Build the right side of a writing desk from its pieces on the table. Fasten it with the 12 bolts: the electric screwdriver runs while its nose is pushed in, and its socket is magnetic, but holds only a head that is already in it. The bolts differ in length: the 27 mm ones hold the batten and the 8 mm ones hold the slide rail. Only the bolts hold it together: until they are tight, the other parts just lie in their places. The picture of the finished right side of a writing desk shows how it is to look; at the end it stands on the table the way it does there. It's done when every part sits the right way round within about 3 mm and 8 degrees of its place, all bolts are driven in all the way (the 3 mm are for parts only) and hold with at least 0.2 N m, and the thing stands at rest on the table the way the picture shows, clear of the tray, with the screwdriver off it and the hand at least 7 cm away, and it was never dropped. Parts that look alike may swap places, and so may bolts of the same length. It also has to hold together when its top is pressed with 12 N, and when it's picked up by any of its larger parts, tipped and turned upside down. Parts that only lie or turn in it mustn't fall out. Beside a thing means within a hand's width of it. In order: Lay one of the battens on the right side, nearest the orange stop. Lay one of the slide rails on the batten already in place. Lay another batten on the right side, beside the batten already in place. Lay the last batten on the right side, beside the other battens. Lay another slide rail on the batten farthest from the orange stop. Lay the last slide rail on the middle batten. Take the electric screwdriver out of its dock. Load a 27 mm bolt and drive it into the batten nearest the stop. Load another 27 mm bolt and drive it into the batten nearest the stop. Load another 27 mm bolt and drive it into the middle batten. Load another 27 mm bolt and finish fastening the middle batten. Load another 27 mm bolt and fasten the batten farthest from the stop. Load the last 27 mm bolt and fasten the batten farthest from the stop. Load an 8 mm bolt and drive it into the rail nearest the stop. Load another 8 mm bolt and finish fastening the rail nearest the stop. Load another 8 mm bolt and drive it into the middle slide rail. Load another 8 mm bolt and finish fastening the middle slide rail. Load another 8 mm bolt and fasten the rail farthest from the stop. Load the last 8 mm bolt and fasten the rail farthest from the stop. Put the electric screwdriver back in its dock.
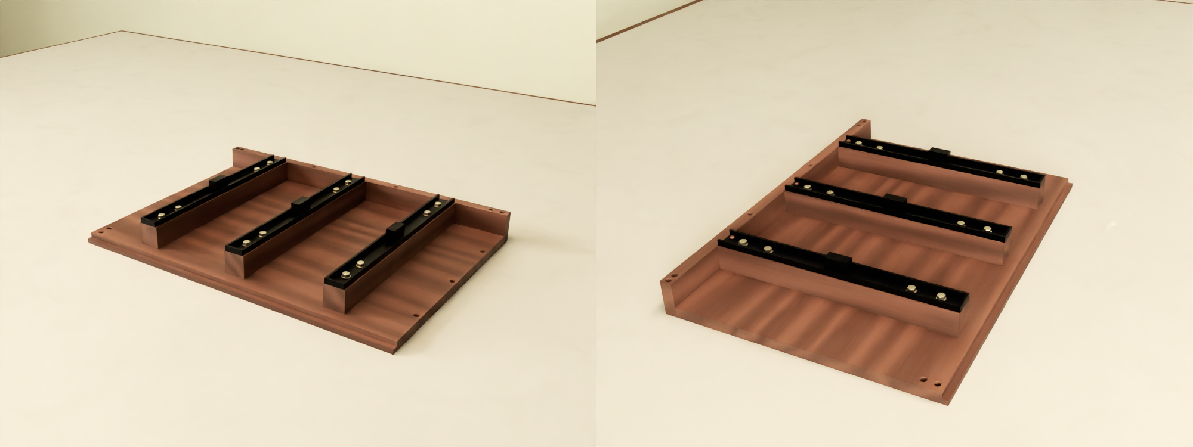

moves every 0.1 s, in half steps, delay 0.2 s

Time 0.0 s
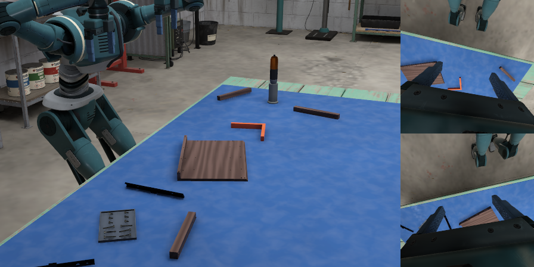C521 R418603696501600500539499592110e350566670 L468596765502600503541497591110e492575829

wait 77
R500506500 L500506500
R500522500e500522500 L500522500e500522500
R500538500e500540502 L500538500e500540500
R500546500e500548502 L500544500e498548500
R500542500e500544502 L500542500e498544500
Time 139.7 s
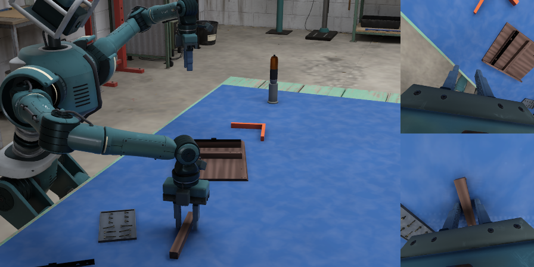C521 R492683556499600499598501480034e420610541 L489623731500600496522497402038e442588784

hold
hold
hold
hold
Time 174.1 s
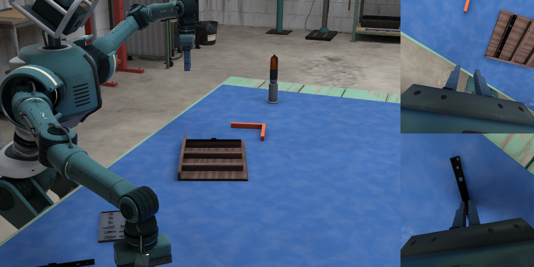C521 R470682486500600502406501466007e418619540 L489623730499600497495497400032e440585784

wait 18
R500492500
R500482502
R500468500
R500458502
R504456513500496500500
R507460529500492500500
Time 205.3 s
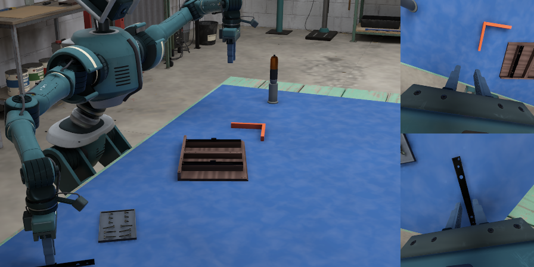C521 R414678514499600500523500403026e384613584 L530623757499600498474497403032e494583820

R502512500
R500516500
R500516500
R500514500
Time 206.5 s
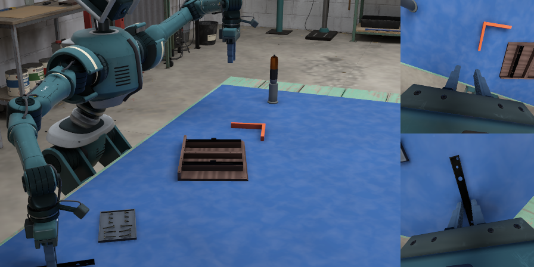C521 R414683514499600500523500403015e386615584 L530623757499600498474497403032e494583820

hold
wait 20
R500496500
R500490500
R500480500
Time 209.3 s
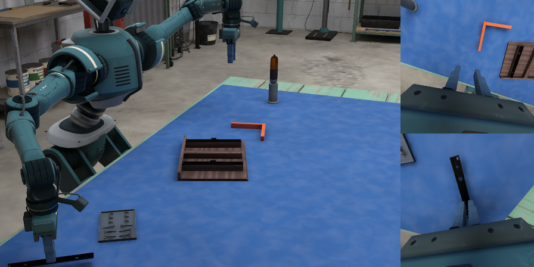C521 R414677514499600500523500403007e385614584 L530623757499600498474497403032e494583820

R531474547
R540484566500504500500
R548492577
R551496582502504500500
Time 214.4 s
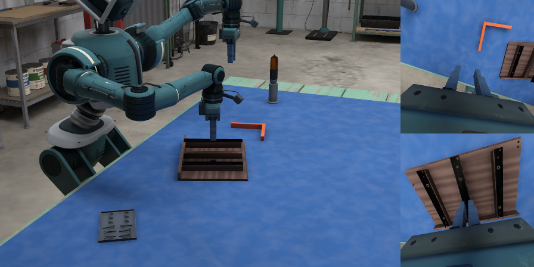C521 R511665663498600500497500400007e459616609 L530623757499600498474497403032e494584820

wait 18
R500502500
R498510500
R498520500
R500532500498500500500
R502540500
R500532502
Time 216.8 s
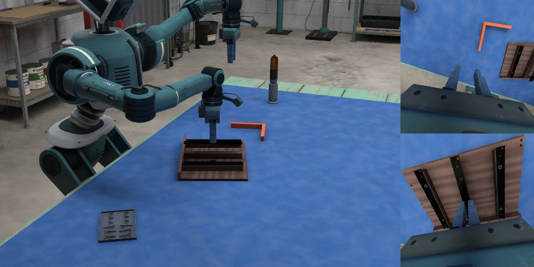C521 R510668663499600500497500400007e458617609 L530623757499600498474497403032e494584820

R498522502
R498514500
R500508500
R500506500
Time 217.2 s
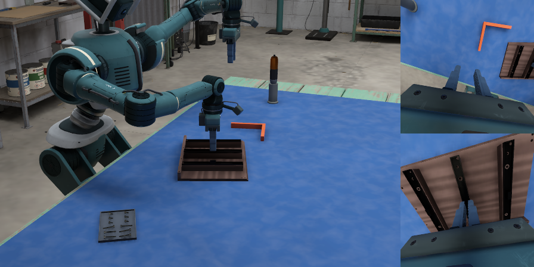C521 R510675663498600499497499400007e458620610 L530623757499600498474497403032e494584820

R500506500
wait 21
R498502500
R498500500
R498496500
hold
R498496500500498500500
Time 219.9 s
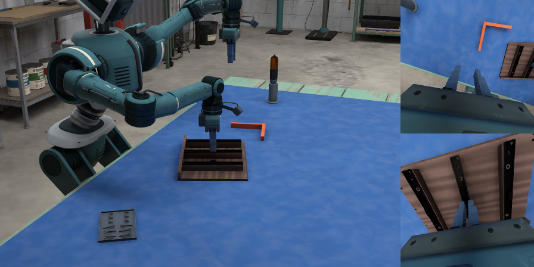C521 R510675663499600499497499400007e458620610 L530623757499600498474497403032e494584820

R500502500
R502506500
hold
R500506500
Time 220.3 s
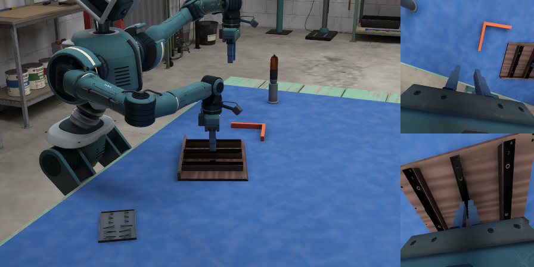C521 R510675663499600499498499400007e458620610 L530623757499600498474497403032e494584820

hold
hold
hold
hold
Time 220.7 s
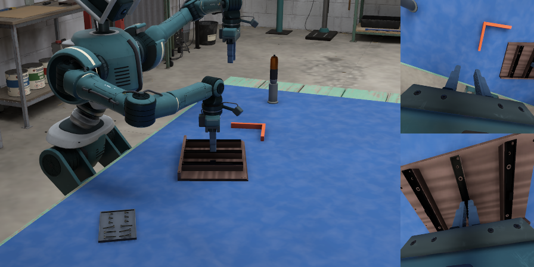C521 R510676663499600500498499400007e458621610 L530623757499600498474497403032e494584820

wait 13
R498502500500500500525
R500502500
hold
hold
hold
hold
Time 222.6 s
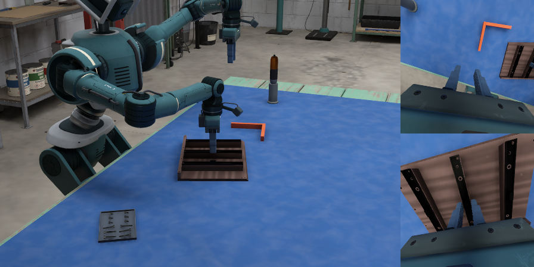C521 R510676663499600499498499400024e458621610 L530623757499600498474497403032e494584820

hold
hold
hold
R500498500
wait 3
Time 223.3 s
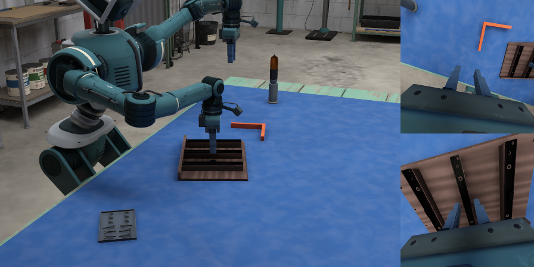C521 R510676663499600500498499400032e458621610 L530623757499600498474497403032e494584820

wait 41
R500496500 L503500506500496500524
R500488500 L511500514500490500500
R498474500 L522500531500480500500
R497460496 L535500549500468500500
R490450488 L548502565500458500500
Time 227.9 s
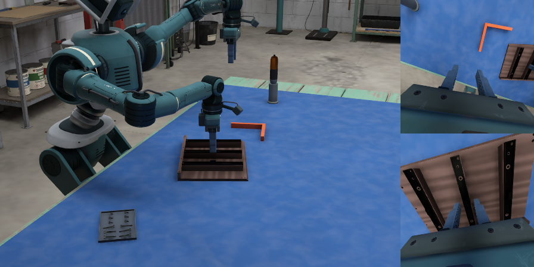C521 R510674663499600500498500400032e458620610 L531623758499600498478497402046e493584820

R481446475 L553506572500452500500e491514516
R469444461 L558506575500448500500
R456448445 L558504577500448498500
R450452436500500502500 L558504579502448500500
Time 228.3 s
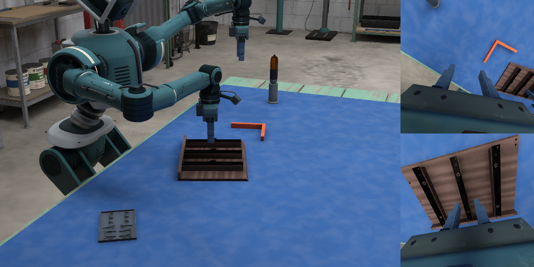C521 R508664660499600500498499400032e456615607 L541624771499600497508497400056e492588824

R448450432 L560504579502448500500
R447450430 L561502581502448500500
R449452428 L561500581500448498500e512486486
R449454428 L562498578500448498500e519488478
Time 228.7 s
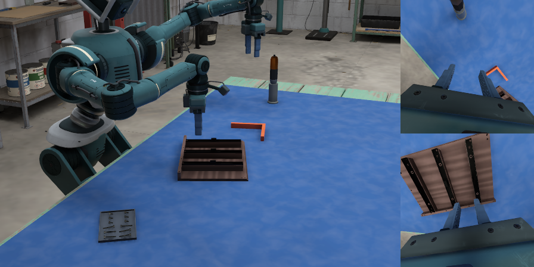C521 R497652647499600500498500400032e444610596 L553625789500600497547497412056e492590824

R447454428500500502500 L562496578502448498500
R445452428e422474471 L557502573502450500500
R445454430e419466478 L549504560502458500500e534490464
R447454430 L538506544502470498500
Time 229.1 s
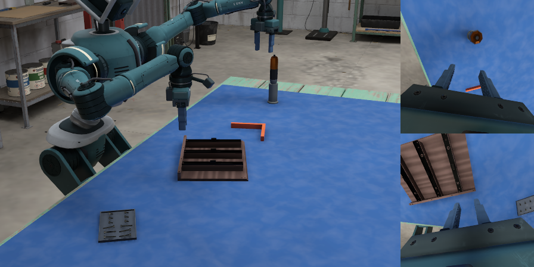C521 R486642631499600500498500400032e428606587 L566625806501600497578497437056e496588820

R449454428500500502500 L525510524502482498500
R449454430 L514508510502492498500
R452458435 L505508503
R460464446 L502506502500500500500
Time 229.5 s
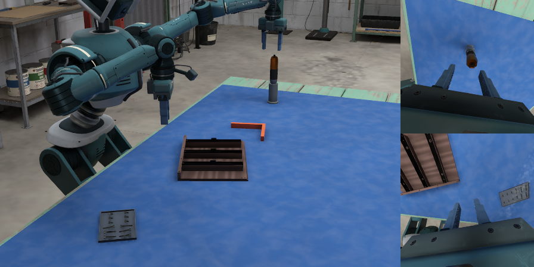C521 R474631616499600500498500400032e410602583 L574626816502600498591497458056e502587813

R476476466
R486486480
R495494493
hold
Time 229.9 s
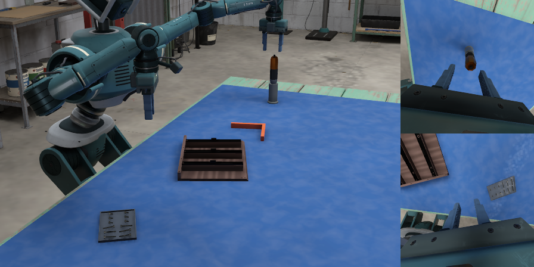C521 R465624604499600501498501400032e400601583 L575627817502600498591497459056e503587813

hold
hold
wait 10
L500500500500498500500
L502506500500494500500
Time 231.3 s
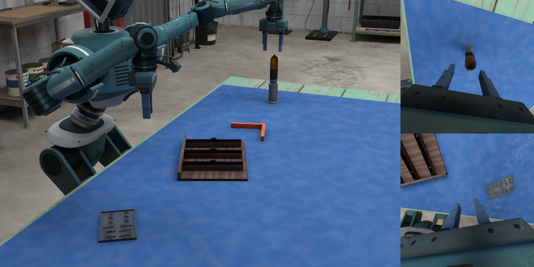C521 R464623603498600500498500400032e400601583 L575627817502600498591497459056e503587813

L506512497500490500500
L508524497500486500500
L508538497500486500500
L504550499500490500500
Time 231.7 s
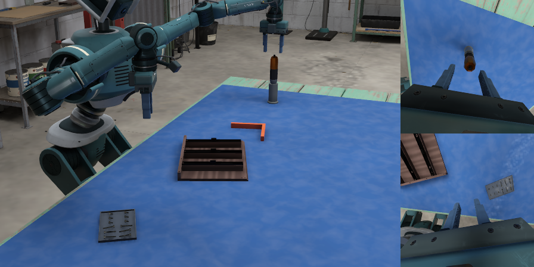C521 R464623603498600500498500400032e400601583 L576629816502600498593497464056e503588812

L500554500
L500554500
L500548500
L500538500
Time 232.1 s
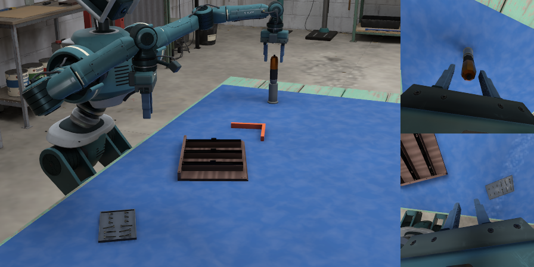C521 R464623603498600500498500400032e400601583 L576640816502600498595497470056e503591814

L500530500
L500522500
L498514502
L498506502
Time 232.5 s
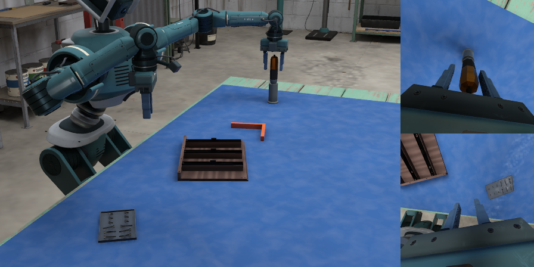C521 R464623603498600500498500400032e400601583 L577649816503600498595497470056e503595815

L500502500
L502500498500500500460
L500500500500500500460
L500500500500500500460
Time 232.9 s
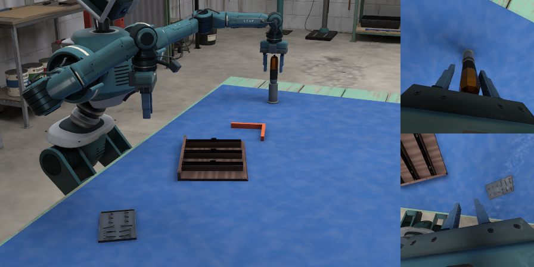C521 R464623603498600500498500400032e400601583 L576650816503600498595497470056e503596816

L500500500500500500460
L498500500500500500466
hold
hold
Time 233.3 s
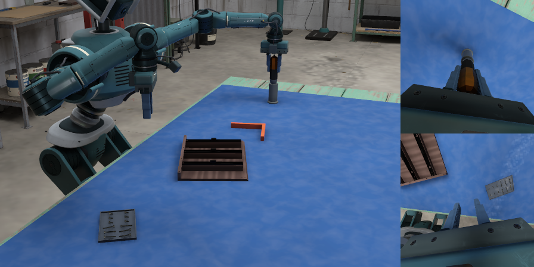C521 R465623603498600500498500400032e400601583 L577650816503600498595496470032e503595816

L496500503
hold
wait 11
R502502498500500500508 L496496503
R507510493500498500500 L496490501
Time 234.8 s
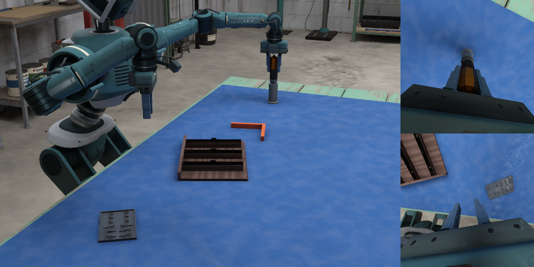C521 R465623603498600500498500400032e400601583 L577650816504600498595496470032e502596816

R515522483500492500500 L496478501
R523536470500488500500 L496462501
R533548458500484500500 L498448500
R540556452500480500500 L500442500
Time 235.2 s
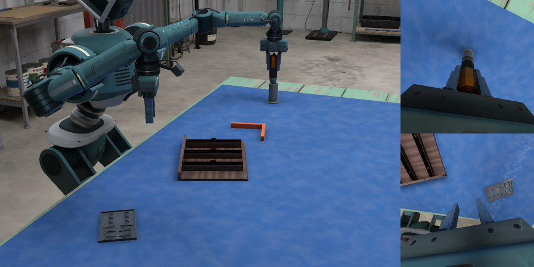C521 R467626600498600500502500400040e401602583 L576647816503600498595497470032e502595816

R544560450500478500500 L500440500
R544562448500478500500e518510501 L500436498
R543564446500480498500 L499434494
R546564447500478498500 L496436487500502500500
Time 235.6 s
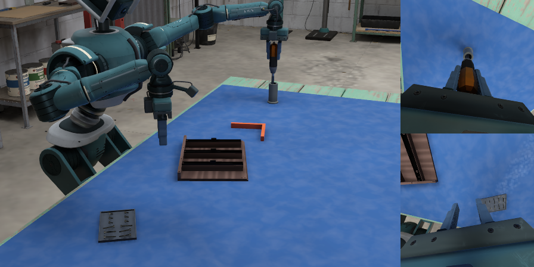C521 R476639590498600501517501401040e404606582 L576635816503600498595497470032e503591814

R546562451500478500500 L492450475500508500500
R543556456498482500500 L484464454500514500500
R536546463498484498500 L476480433500520500500
R524530474500488498500 L471492418500524500500
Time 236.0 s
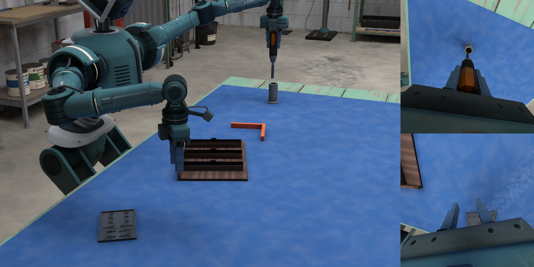C521 R486653579497600501532502405040e411609583 L575623812503600498594497466032e503586811

R513518483500494498500 L468500410500528500500
L463502407498528500500
L463502407498528500500
R500500498 L463502407500528500500
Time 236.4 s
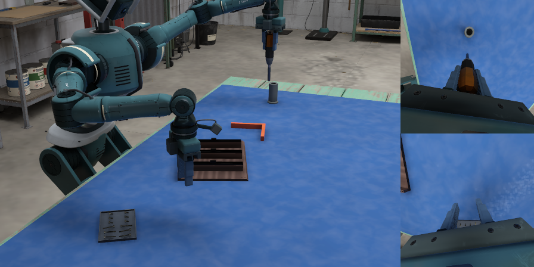C521 R491659574498600500539501408040e416611584 L569621794503600498586497448032e500586815

R500500498 L463502403500528502500
L463500403498528502500e509484480
L462498401498528500500
L463498405500528500500
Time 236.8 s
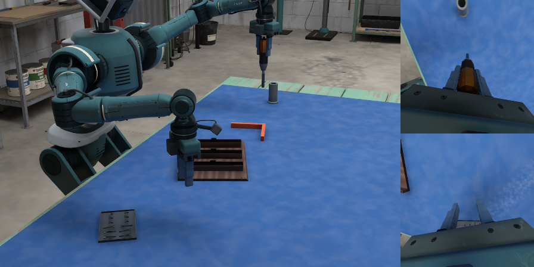C521 R491659573498600500539501408040e416611584 L560622773502600498573497431032e501586814

L465502403500528500500
L467506404498528500500
L467506406498528500500e519480456
L465504407500528500500
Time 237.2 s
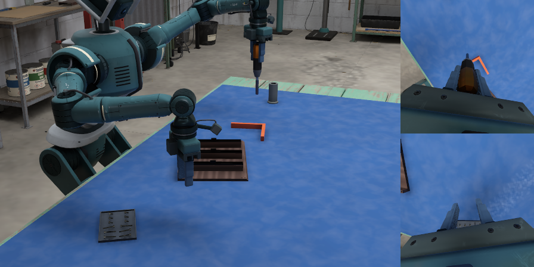C521 R491659573498600500539501408040e416611584 L552623752501600497556497417032e504582808

L463502405500528500500
L462502407498528500500
L462500409498528500500
L463498407500528500500e517480434
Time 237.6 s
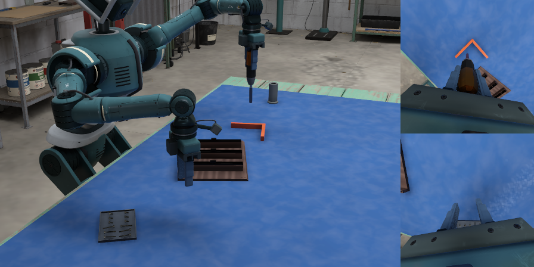C521 R491659573498600500539501408040e416611584 L545624731500600497537497407032e509578797

L465500407500528502500
L465500407500526500500
L466502409500526500500
L467502414498526500500
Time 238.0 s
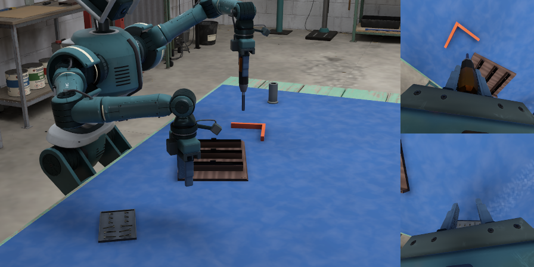C521 R491659573498600500539500408040e416611584 L537625711499600497516497401032e513574782

L473504428498522500500
L483500450500514498500
L491498471500508500500
L496496489
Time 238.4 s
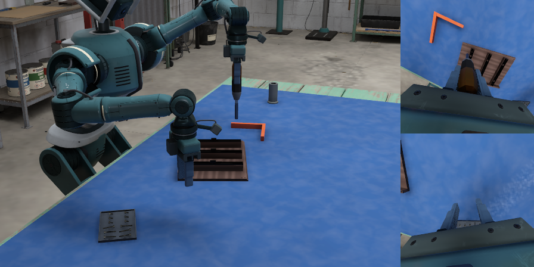C521 R491659573498600500539501408040e416611584 L530626693499600497498497400032e514574766

hold
hold
hold
hold
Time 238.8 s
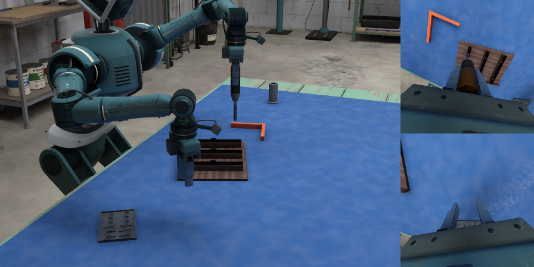C521 R491659573498600500539501408040e416611584 L529626691498600497496497400032e514574763

B500500498
B497500488
B493499471
B488499455
B485499444
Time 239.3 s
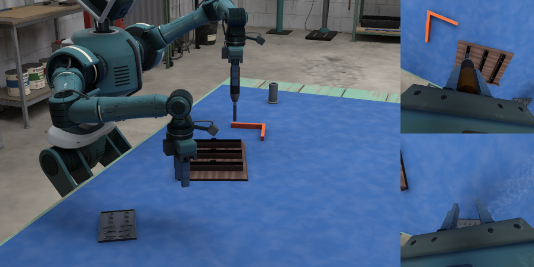C521 R486659572498600500537501407040e413611584 L528626688498600497494497400032e515574762

B485499441
B487499446
B489499457
B493499474
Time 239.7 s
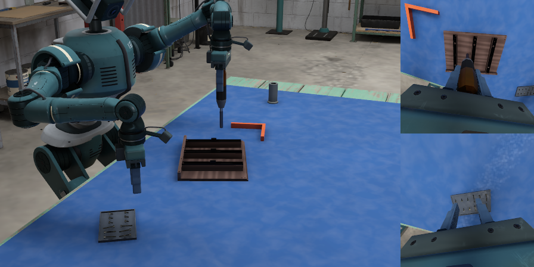C521 R455659563499600500521500402040e387611587 L515625671498600498477497403032e515574747

hold
hold
hold
hold
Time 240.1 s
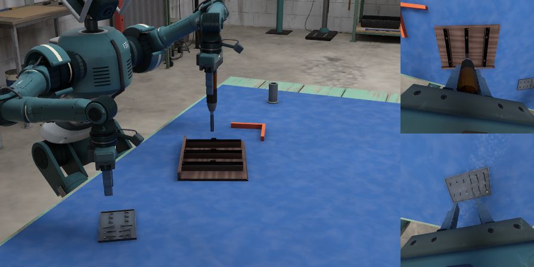C521 R442659562499600500514501401040e372611591 L510625665498600498471497404032e514574738

hold
hold
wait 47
R500504498
R497512496500498500500
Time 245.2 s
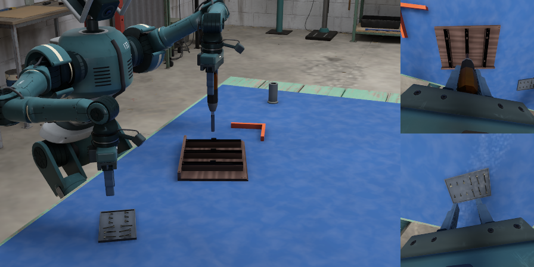C521 R442659562498600500514501401040e373611591 L510625665498600498471497404032e514574739

R496526490500494500469
R493542485500490500500
R493552481500490500500
R491552481500490500500
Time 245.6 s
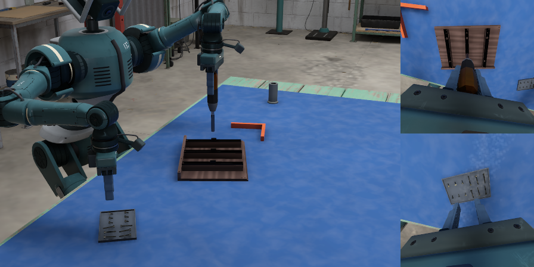C521 R442663560498600500517501401029e373612591 L510625665498600498471497404032e514574739

R493544485500492500500
R496532490
R499520496500498498500
R498510500
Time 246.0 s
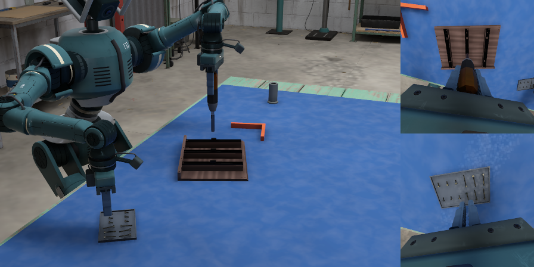C521 R440674556498600500523501403008e373616591 L510625665498600498471497404032e514574739

R498504500500500500500
hold
hold
R500500500
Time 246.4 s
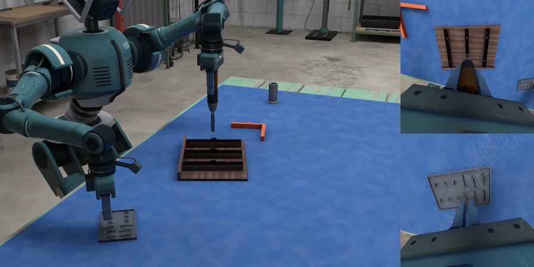C521 R440676556499600500524501403008e373617591 L510625665498600498471497404032e514574739

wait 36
R500506500
R500514500
R498522500
R498526500
R498524500
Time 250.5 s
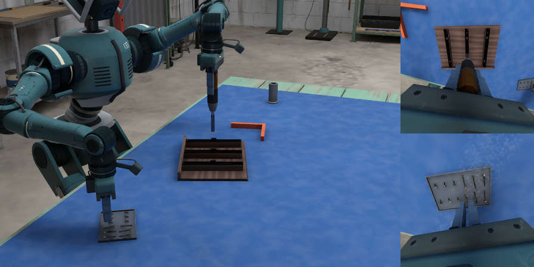C521 R440677556499600500524501403008e373617591 L510625665498600498471497404032e514574739

R500518500
R500512500
R500508500
R500506500
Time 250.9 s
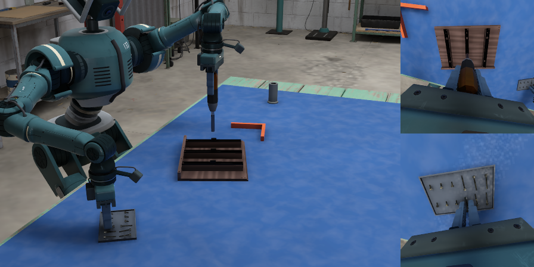C521 R440682556499600500524501403008e373619591 L510625665498600498471497404032e514574739

R500506500
hold
R500506500
R500506500500500500492
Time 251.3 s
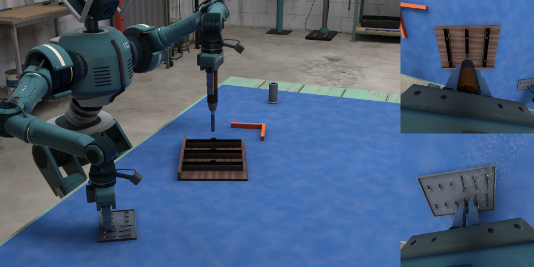C521 R440684556499600500524501403008e373620592 L510625665498600498471497404032e514574739

hold
hold
hold
hold
hold
